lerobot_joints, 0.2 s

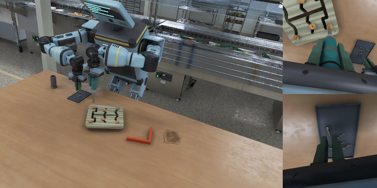R joints 108 40 -94 125 -103 86 -104, 385 -140 49, -2 0 -100, -17 99 0, 10. L joints 127 24 -87 95 97 -95 71, 511 78 206, 0 0 -100, 0 -100 0, 30. Torso joints 371. Base. Camera 1470 762 838, -81 -32 -50, -42 90 11
{"right_j1.pos": 108.2, "right_j2.pos": 39.9, "right_j3.pos": -94.0, "right_j4.pos": 125.2, "right_j5.pos": -102.7, "right_j6.pos": 85.9, "right_j7.pos": -103.7, "right_grip.pos": 9, "left_j1.pos": 126.8, "left_j2.pos": 23.7, "left_j3.pos": -87.3, "left_j4.pos": 94.5, "left_j5.pos": 96.9, "left_j6.pos": -94.9, "left_j7.pos": 71.2, "left_grip.pos": 27, "t1.pos": 371.5, "forward.pos": 0.0, "left.pos": 0.0, "turn_left.pos": 0.0}

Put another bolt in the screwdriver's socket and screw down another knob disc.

{"right_j1.pos": 106.5, "right_j2.pos": 40.5, "right_j3.pos": -95.5, "right_j4.pos": 125.8, "right_j5.pos": -106.4, "right_j6.pos": 84.7, "right_j7.pos": -104.1, "right_grip.pos": 9, "left_j1.pos": 126.9, "left_j2.pos": 23.7, "left_j3.pos": -87.3, "left_j4.pos": 94.6, "left_j5.pos": 96.9, "left_j6.pos": -95.0, "left_j7.pos": 71.1, "left_grip.pos": 1, "t1.pos": 371.5, "forward.pos": 0.1, "left.pos": -0.1, "turn_left.pos": 0.0}
